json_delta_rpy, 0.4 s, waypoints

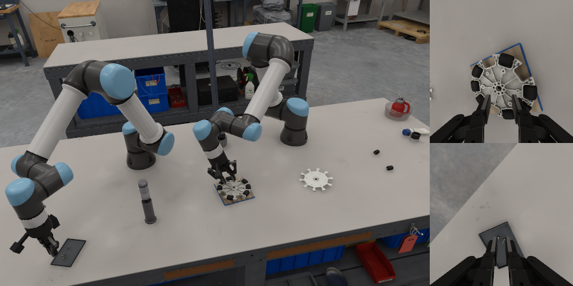R 607 -718 76, 0 0 -100, -71 -70 -1, 13. L 383 -34 73, 8 35 -93, -24 -90 -36, 36. Camera 1388 -263 958, -82 14 -56, 20 98 -4

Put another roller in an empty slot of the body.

{"right": {"position": {"x": 0.5, "y": 0.7, "z": 0.0}}, "left": {"position": {"x": 16.5, "y": 147.4, "z": 8.9}, "rotation": {"roll": -3.4, "pitch": 3.7, "yaw": -9.0}}}
